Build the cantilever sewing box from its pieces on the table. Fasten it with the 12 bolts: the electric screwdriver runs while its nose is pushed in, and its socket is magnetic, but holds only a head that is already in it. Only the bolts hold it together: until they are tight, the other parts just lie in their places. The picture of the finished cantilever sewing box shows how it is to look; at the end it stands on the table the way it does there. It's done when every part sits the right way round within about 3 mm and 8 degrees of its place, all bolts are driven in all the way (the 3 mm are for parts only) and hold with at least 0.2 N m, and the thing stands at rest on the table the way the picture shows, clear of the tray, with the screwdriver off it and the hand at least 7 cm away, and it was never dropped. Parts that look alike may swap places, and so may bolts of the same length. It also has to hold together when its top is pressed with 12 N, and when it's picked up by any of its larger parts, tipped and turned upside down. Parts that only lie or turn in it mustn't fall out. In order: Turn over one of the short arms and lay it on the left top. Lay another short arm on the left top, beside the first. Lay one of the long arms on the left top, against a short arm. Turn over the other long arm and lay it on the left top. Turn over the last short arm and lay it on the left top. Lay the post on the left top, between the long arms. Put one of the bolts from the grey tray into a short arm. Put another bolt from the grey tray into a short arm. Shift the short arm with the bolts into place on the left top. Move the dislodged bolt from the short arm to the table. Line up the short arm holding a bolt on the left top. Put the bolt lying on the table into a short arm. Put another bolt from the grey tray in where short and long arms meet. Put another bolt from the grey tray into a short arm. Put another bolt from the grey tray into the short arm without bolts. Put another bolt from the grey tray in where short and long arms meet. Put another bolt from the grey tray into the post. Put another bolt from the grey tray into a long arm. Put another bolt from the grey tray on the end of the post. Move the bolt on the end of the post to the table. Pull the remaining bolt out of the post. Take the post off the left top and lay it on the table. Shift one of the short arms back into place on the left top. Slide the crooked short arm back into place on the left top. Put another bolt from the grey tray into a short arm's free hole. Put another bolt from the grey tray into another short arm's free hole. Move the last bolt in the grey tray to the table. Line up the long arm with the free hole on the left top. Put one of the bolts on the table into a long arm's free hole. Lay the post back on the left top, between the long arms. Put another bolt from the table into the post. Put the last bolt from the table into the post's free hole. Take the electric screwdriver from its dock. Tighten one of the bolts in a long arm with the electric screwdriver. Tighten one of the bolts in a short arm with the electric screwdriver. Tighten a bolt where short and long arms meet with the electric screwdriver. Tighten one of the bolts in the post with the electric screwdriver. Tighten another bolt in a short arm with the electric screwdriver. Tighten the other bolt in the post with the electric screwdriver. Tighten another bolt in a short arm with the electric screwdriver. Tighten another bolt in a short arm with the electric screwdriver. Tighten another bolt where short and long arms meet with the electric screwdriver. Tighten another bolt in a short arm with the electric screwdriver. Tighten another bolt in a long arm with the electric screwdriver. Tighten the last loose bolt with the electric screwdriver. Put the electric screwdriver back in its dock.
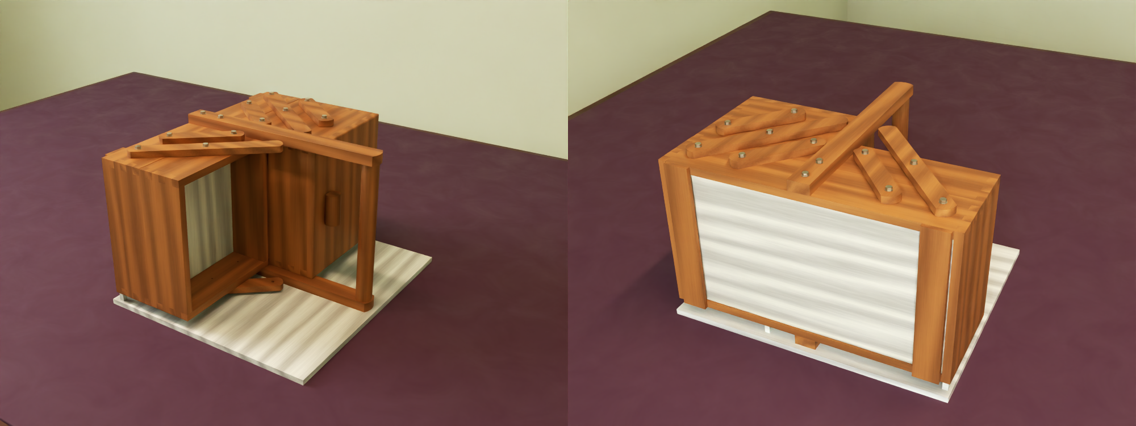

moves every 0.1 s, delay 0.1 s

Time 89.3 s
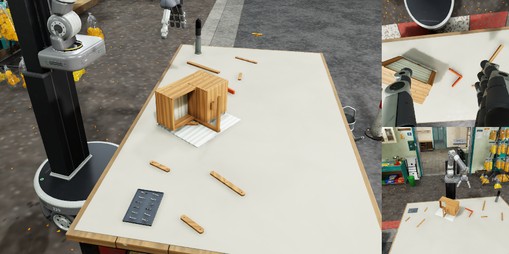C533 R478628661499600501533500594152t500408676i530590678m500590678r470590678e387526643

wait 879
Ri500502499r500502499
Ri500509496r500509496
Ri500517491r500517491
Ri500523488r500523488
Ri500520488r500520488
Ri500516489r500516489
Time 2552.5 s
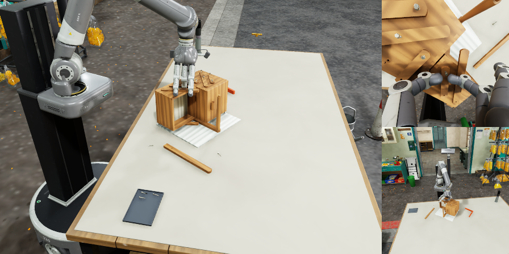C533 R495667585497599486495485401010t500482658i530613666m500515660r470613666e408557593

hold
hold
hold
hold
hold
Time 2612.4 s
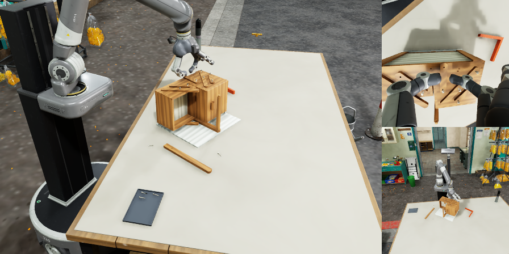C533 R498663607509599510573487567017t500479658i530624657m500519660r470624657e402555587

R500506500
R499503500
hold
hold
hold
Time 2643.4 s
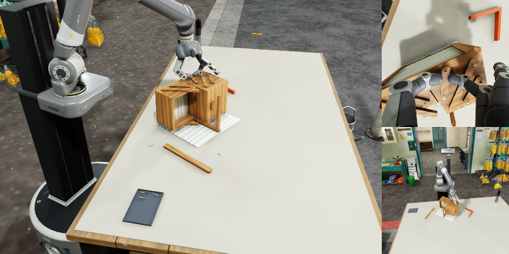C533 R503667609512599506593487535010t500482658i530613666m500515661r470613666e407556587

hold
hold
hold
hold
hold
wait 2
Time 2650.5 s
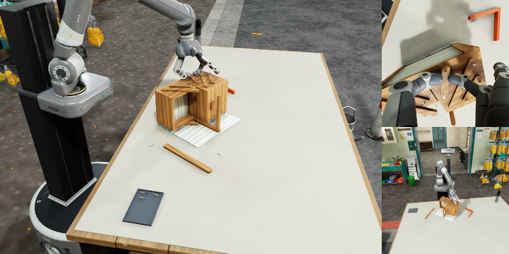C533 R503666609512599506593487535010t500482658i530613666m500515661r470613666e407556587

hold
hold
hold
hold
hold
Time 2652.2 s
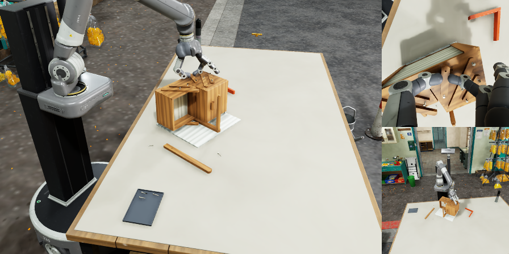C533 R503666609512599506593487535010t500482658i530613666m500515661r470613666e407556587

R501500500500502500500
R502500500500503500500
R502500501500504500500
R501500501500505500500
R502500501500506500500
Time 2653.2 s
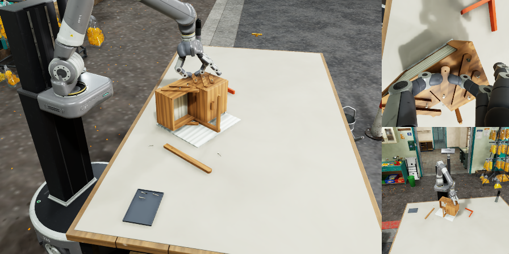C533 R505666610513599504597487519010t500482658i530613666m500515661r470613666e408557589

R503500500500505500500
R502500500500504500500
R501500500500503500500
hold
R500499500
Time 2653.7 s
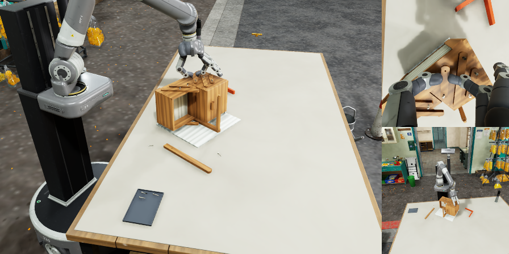C533 R507666610513599502599487510010t500482658i530613666m500515661r470613666e409557589

hold
hold
hold
hold
hold
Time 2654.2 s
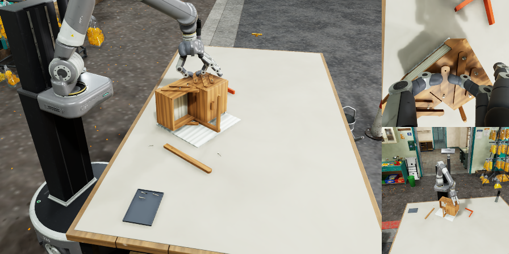C533 R507666610513599502599487510010t500482658i530613666m500515661r470613666e409557589

R500500500e501501496
hold
hold
hold
hold
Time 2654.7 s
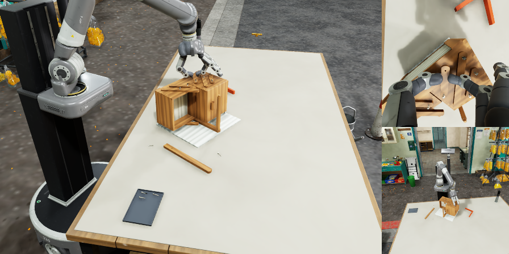C533 R507666610513599502599487510010t500482658i530613666m500515661r470613666e409558588

hold
hold
hold
hold
hold
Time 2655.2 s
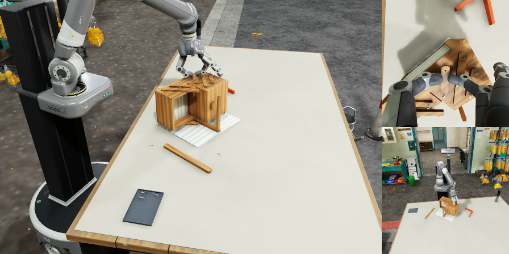C533 R507666610513599502599487510010t500482658i530613666m500515661r470613666e409558588

hold
hold
hold
hold
hold
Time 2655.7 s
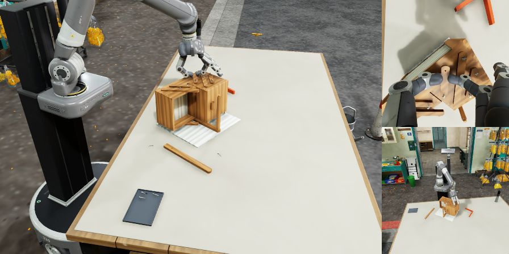C533 R507666610513599502599487510010t500482658i530613666m500515661r470613666e409558588

hold
hold
hold
hold
hold
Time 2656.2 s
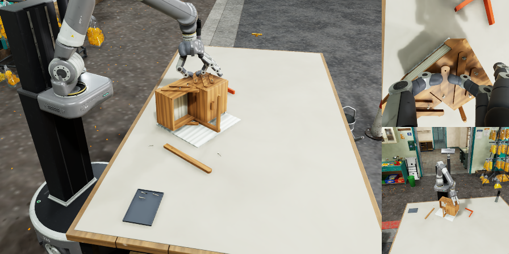C533 R507666610513599502599487510010t500482658i530613666m500515661r470613666e409558588

hold
hold
hold
hold
hold
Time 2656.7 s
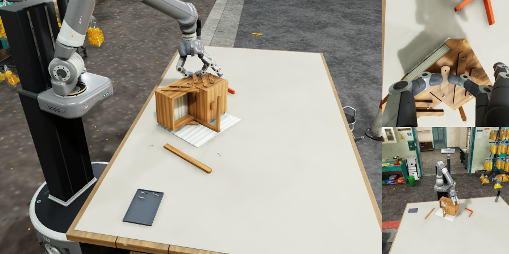C533 R507666610513599502599487510010t500482658i530613666m500515661r470613666e409558588

Rt500502499
hold
hold
hold
hold
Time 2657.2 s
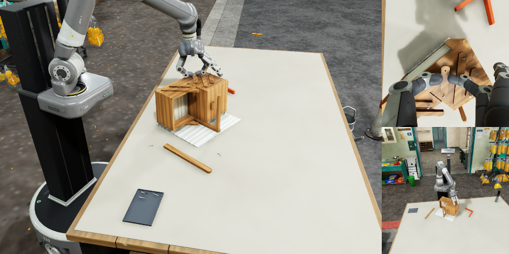C533 R507666610513599502599487510009t500482658i530613666m500515661r470613666e409558588

hold
hold
hold
hold
hold
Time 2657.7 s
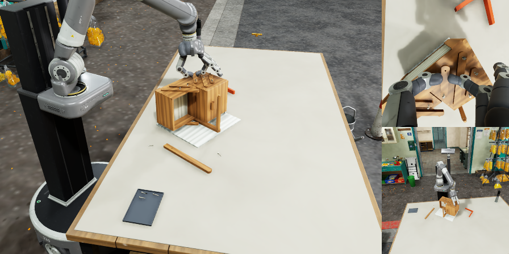C533 R507666610513599502599487510009t500482658i530613666m500515661r470613666e409558588

hold
hold
hold
hold
hold
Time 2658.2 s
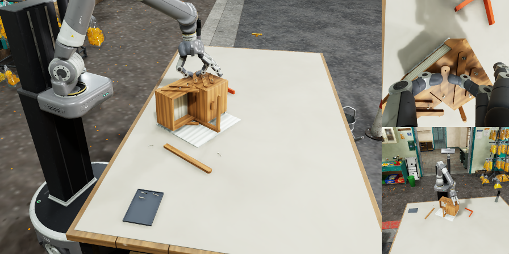C533 R507666610513599502599487510009t500482658i530613666m500515661r470613666e409558588

hold
hold
hold
hold
hold
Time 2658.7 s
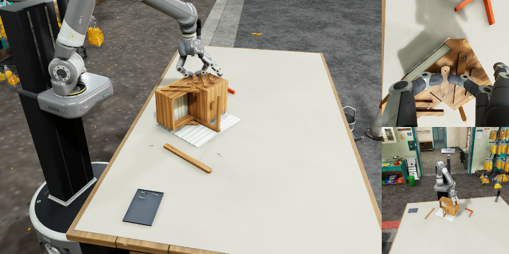C533 R507666610513599502599487510009t500482658i530613666m500515661r470613666e409558588

hold
hold
hold
hold
hold
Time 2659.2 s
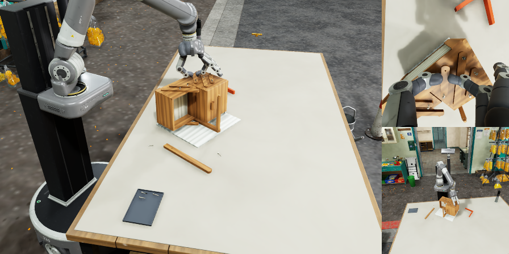C533 R507666610513599502599487510009t500482658i530613666m500515661r470613666e409558588

hold
hold
hold
hold
hold
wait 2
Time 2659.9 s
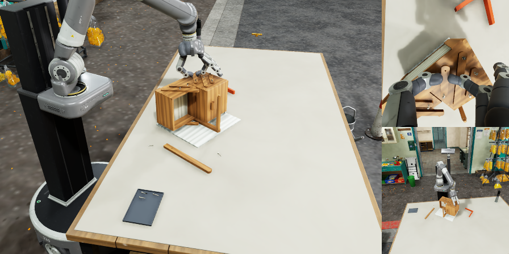C533 R507666610513599502599487510009t500482658i530613666m500515661r470613666e409558588

hold
hold
hold
hold
hold
hold
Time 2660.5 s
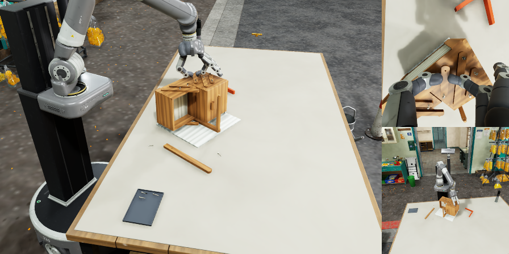C533 R507666610513599502599487510009t500482658i530613666m500515661r470613666e409558588

hold
hold
hold
hold
hold
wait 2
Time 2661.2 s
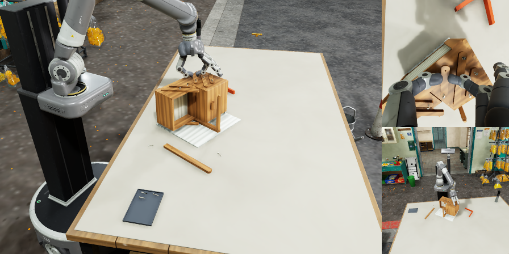C533 R507666610513599502599487510009t500482658i530613666m500515661r470613666e409558588

hold
hold
hold
hold
hold
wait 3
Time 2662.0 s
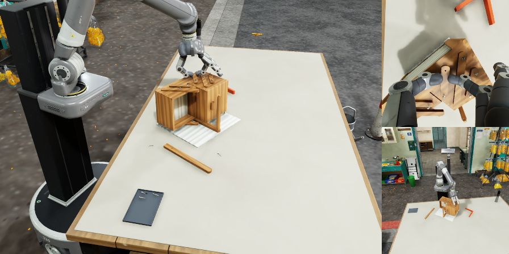C533 R507666610513599502599487510009t500482658i530613666m500515661r470613666e409558588

hold
hold
hold
hold
hold
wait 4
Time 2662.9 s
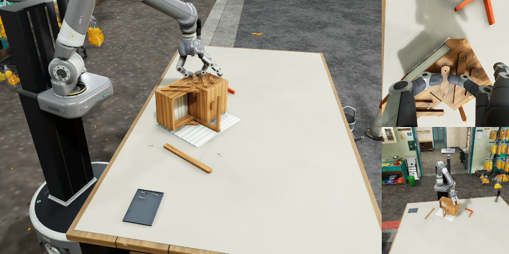C533 R507666610513599502599487510009t500482658i530613666m500515661r470613666e409558588

hold
hold
hold
hold
hold
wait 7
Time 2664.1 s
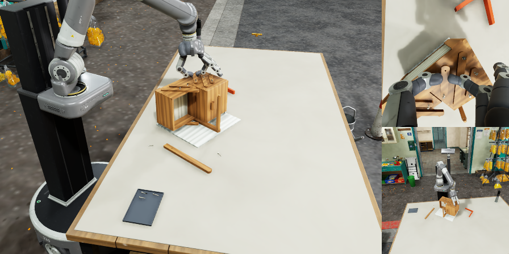C533 R507666610513599502599487510009t500482658i530613666m500515661r470613666e409558588

hold
hold
hold
hold
Rm500498499
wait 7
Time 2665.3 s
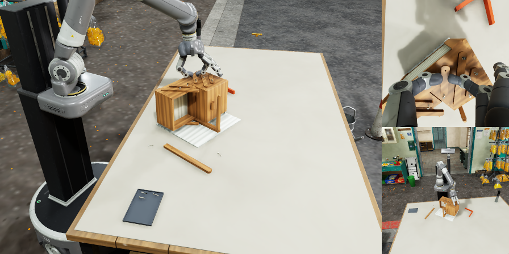C533 R507666610513599502599487510009t500482658i530613666m500515661r470613666e409558588

hold
Rm500497498
Rt500501500m500498499
hold
Rt500501500
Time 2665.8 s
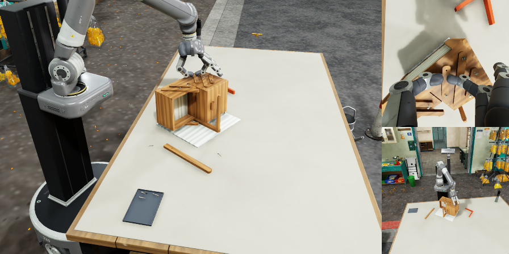C533 R507666610513599502599487510006t500484657i530613666m500512659r470613666e409558588

Rm500499500
Rt500501500
hold
Rt500501500m500499500
Rt500501500
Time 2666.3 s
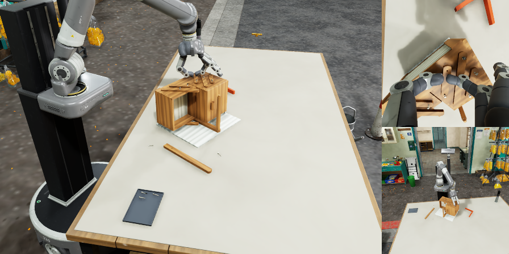C533 R507666610513599502599487510004t500484657i530613666m500511659r470613666e409558588

hold
Rt500501500m500499500
hold
Rt500501500
Rm500499500
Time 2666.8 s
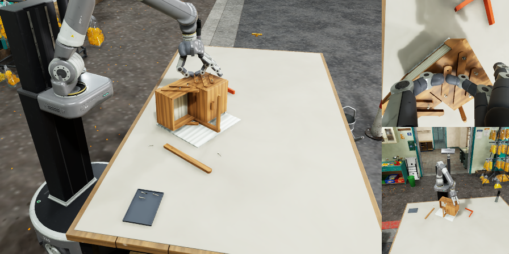C533 R507666610513599502599487510002t500485657i530613666m500510659r470613666e409558588

Rt500501500
hold
Rt500501500
hold
Rt500501500m500499500
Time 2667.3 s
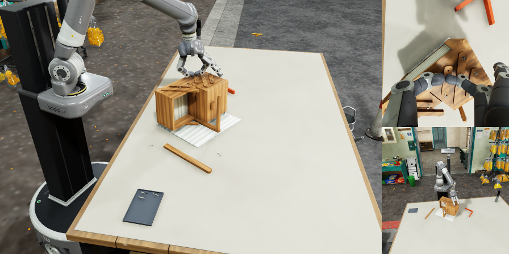C533 R507666610513599502599487510000t500486657i530613666m500509659r470613666e409558588

hold
hold
Rt500501500
hold
Rm500499500
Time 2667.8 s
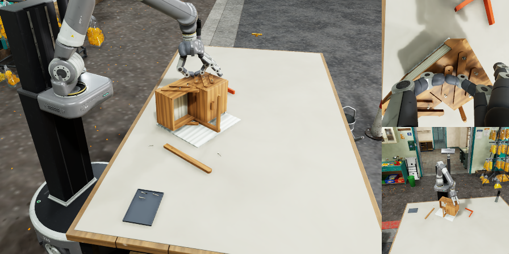C533 R507666610513599502599487510000t500487657i530613666m500509659r470613666e409558588

hold
hold
hold
hold
hold
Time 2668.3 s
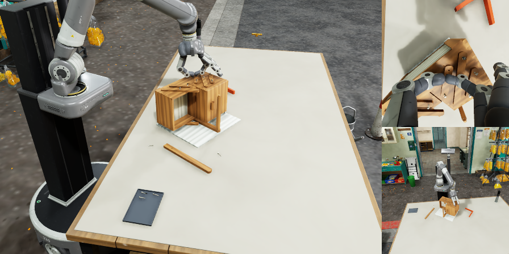C533 R507666610513599502599487510000t500487657i530613666m500509659r470613666e409558588

hold
hold
R500501500
R500500500
Rt500501500
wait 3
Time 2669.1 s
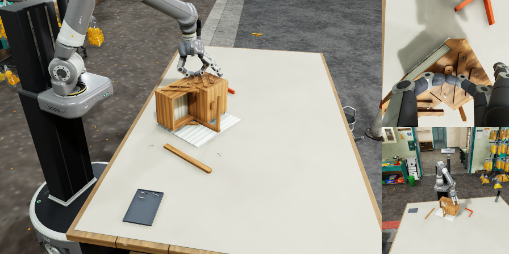C533 R507666610513599502599487510000t500488657i530613666m500509659r470613666e409558588

hold
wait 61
R500499500
R500497500
R500496500
R500496500
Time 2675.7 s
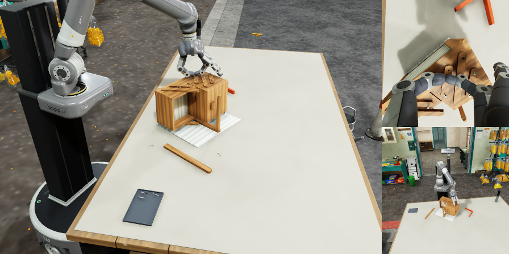C533 R507666610513599502599487510000t500488658i530613666m500509659r470613666e409557588

R500496500
R500496500i500501500r500501499
R500494499t500497500i500504497m500503500r500505497
R500493499t500493501i500509493m500508501r500510493
R500493500t500491501i500509492m500510501r500510492
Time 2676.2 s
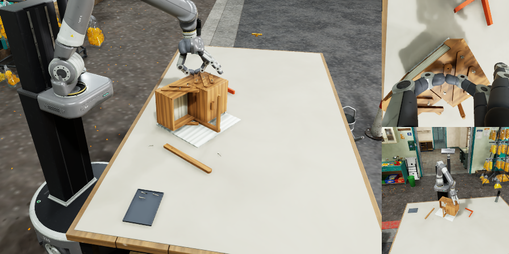C533 R507663610513599502599487510000t500487658i530615665m500509659r470614665e408557588

R499495500t500493500i500511491r500507494
R499497500i500505496
Ri500504496
hold
Ri500502498
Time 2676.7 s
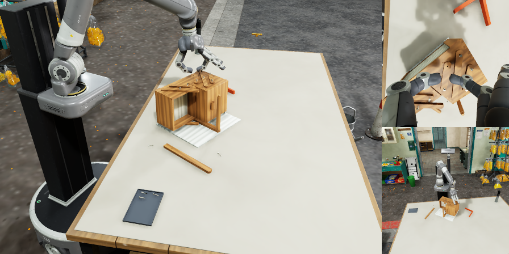C533 R507661610513599502599487510017t500479658i530623658m500519660r470624657e407557588

Ri500504496
hold
hold
Ri500503497
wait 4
Ri500503497
hold
hold
Ri500503497
hold
hold
Ri500503497
hold
Ri500503497
Ri500506494
Ri500507494
hold
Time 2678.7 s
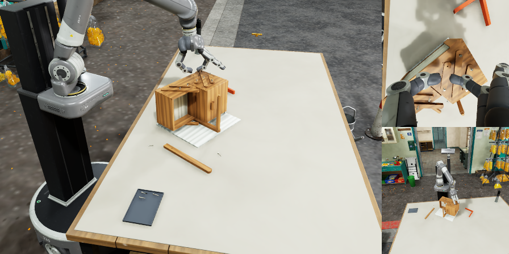C533 R507661610513599502599487510017t500479658i530618663m500519660r470625657e407557588

Ri500503497
Ri500503497
hold
Ri500505496
hold
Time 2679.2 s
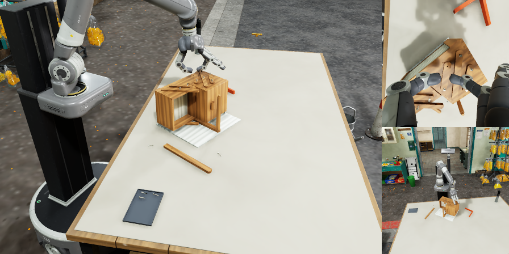C533 R507661610513599502599487510017t500479658i530621660m500519660r470625657e407557588

hold
Ri500501499
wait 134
Rt500501500
hold
hold
R500500498
R500500496500501500500
R501500491500503500500
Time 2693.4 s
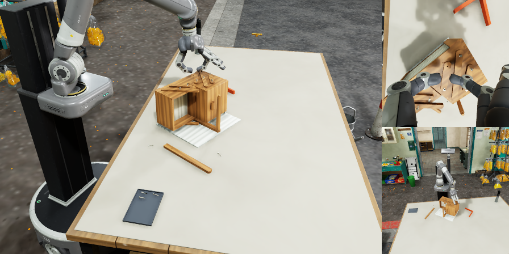C533 R507661609513599502599487510017t500479658i530625657m500519660r470625657e407557588

R502500487500504500500
R503501485500504499500
R504502484500504499500
R503503487500503500500
R501503490500502500500
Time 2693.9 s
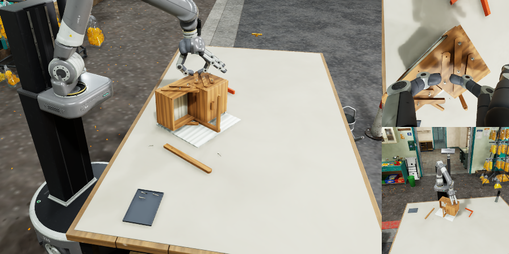C533 R508661602514599501599486503017t500479658i530625657m500519660r470625657e407557587

R500503494
R500502497
R501502499
hold
hold
